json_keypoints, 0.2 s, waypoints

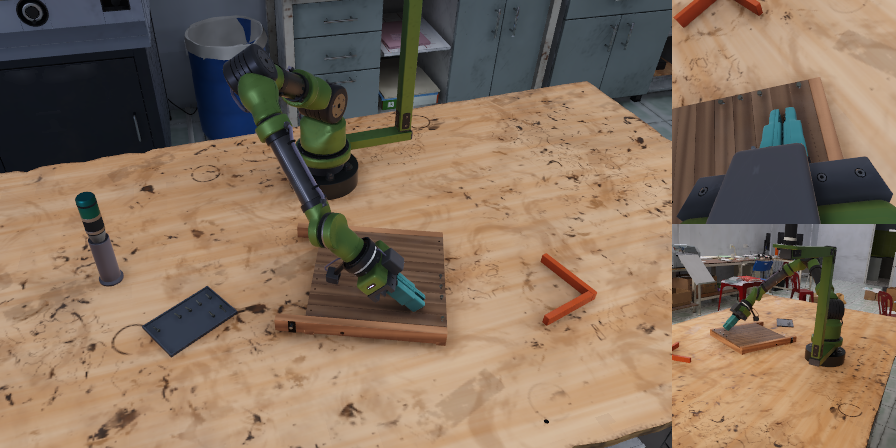R 484 31 51, 32 66 -68, 90 -43 0, 6. Camera 1163 -335 857, -74 23 -64, 30 95 0
{"arm": {"points": [445.8, -47.8, 132.6, 471.9, 37.1, 50.8, 495.5, 25.8, 50.8]}}

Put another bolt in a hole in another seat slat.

{"arm": {"points": [445.8, -48.0, 132.6, 474.8, 35.5, 50.8, 492.9, 26.8, 50.8]}}
